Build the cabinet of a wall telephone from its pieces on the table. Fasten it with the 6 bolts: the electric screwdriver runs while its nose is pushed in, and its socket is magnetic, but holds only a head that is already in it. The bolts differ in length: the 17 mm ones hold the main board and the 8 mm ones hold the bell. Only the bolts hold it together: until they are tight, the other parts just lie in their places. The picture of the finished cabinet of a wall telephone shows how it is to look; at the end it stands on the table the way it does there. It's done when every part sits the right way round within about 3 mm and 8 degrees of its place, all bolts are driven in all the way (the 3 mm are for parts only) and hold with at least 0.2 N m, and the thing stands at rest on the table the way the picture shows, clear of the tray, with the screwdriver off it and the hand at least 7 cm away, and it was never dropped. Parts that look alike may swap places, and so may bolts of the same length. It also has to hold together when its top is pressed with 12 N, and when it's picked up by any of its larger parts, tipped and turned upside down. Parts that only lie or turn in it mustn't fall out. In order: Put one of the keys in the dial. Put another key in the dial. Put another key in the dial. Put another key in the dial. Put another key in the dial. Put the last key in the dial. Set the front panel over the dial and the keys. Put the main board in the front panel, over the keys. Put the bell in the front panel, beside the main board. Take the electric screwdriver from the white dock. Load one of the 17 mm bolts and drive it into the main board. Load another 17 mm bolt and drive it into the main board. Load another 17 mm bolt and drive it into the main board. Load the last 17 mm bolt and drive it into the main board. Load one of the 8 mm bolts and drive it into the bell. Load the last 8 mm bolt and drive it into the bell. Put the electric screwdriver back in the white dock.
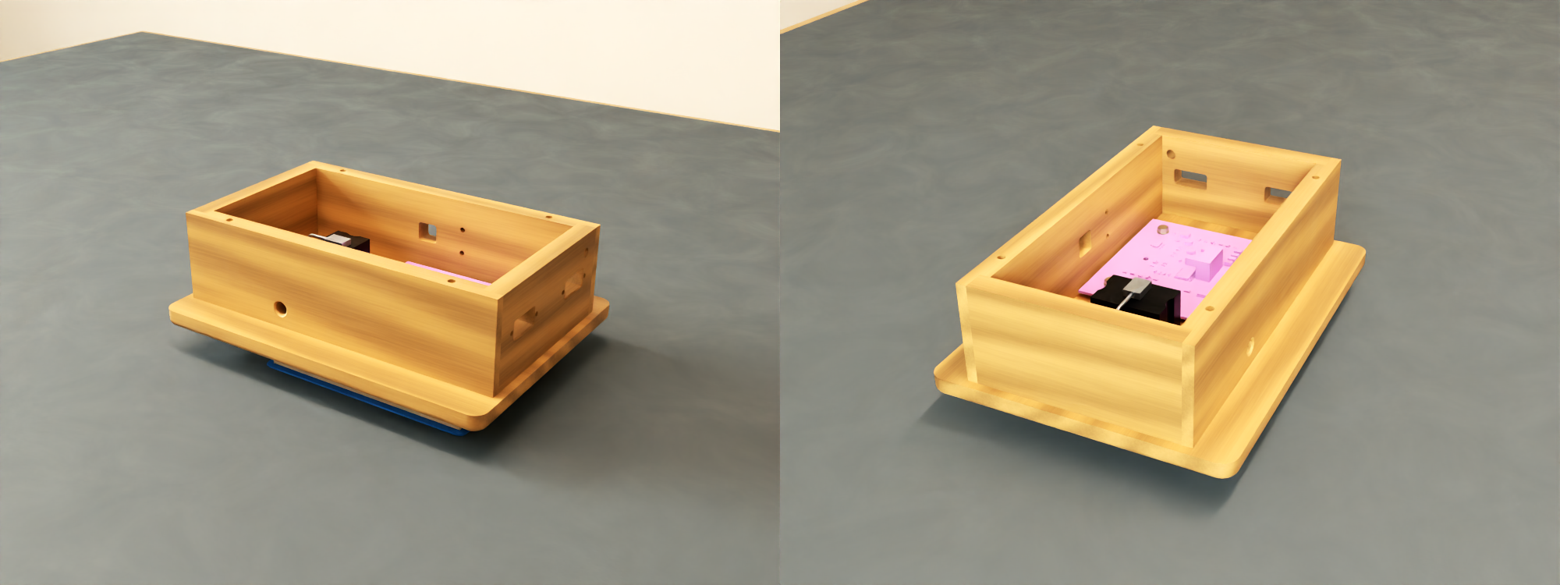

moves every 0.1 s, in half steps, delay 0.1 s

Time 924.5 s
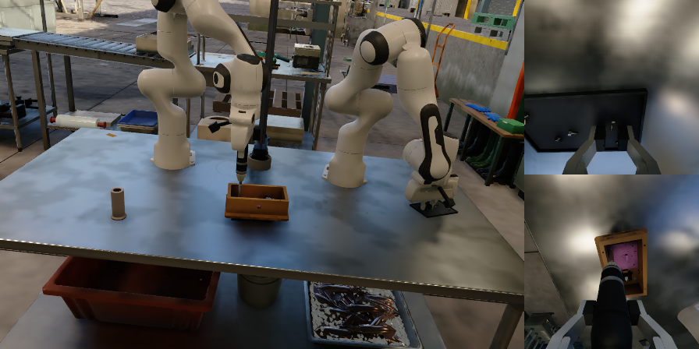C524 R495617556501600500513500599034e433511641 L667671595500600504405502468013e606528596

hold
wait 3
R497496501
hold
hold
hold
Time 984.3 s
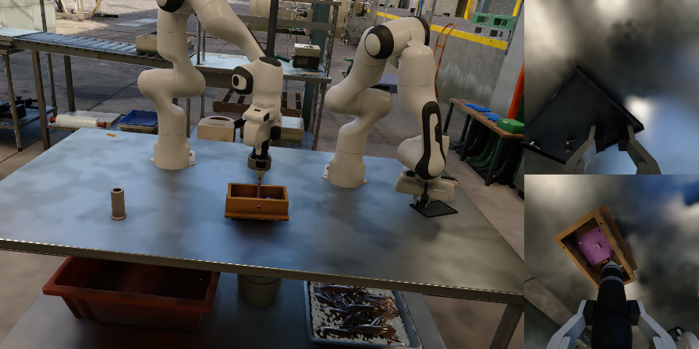C524 R511620573500600499546500589034e436511644 L663671599503600503406502534014e610525600

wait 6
R500502500
R500506500
hold
R500506500
hold
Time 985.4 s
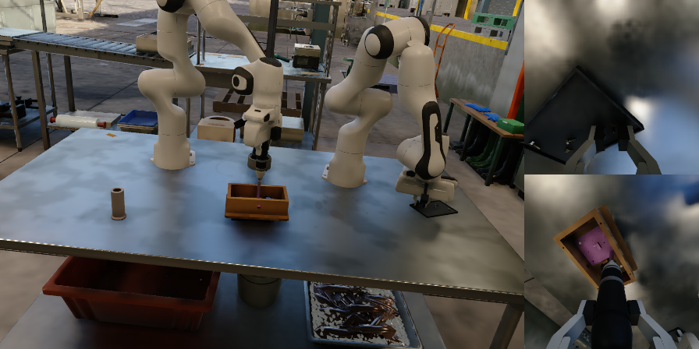C524 R511621573500600499546500589034e436511644 L663671599503600503406502534014e610525600

hold
hold
R499506502
R499508502
L497502498
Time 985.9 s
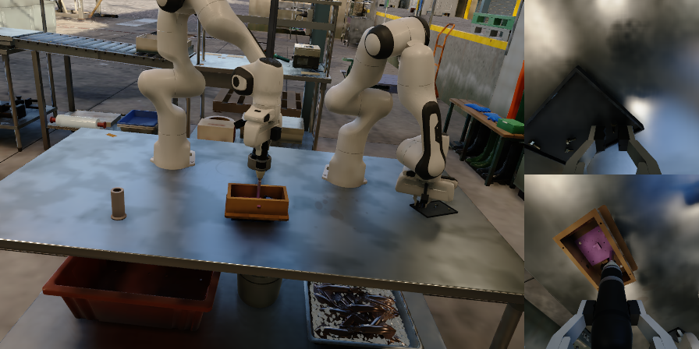C524 R511621573500600499546501589034e436511644 L663671599503600503406502534014e610525600

R500508500 L494504499501498503500
R500510500 L496504500
L500504500500500500500
hold
hold
